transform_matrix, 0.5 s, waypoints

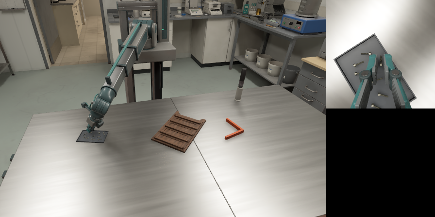R 625 -406 35, -41 -36 -84, -67 74 0, 10. Base. Camera 1616 -243 773, -81 20 -55, 24 97 0
matrix: -0.621 -0.668 -0.409 0.625 -0.560 0.744 -0.365 -0.406 0.548 0.002 -0.837 0.035; gripper: 0.010
base: 0.000 0.000 0.000

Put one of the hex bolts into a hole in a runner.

matrix: -0.625 -0.664 -0.411 0.624 -0.556 0.748 -0.362 -0.405 0.547 0.002 -0.837 0.020
